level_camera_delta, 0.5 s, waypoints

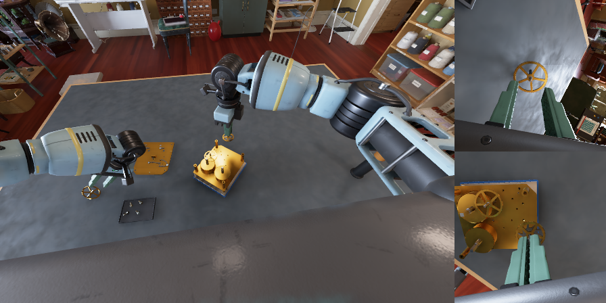R 4 428 387, 1 100 -4, 36 3 93, 2. L -451 534 238, -71 62 -35, -54 -79 -29, 31. Camera 592, 0 82 57, 100 0 0

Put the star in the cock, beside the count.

R416510505498442502498 L500500500
